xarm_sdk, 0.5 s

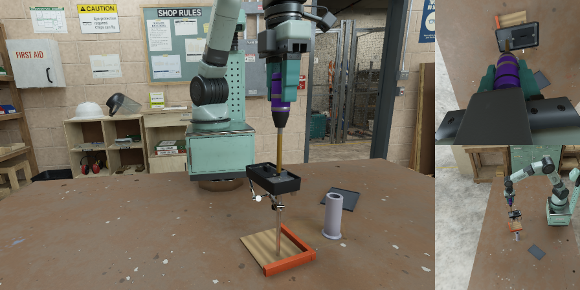R 465 90 372, 0 0 -100, -96 -27 0, 36. Camera 917 -73 391, -97 7 -24, 8 100 -4
arm.set_servo_cartesian([465.0, 89.8, 372.0, 179.8, -0.1, -74.3])
arm.set_gripper_position(329)

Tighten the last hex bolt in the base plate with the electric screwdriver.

arm.set_servo_cartesian([464.9, 91.3, 361.8, 179.8, 0.0, -74.2])
arm.set_gripper_position(239)
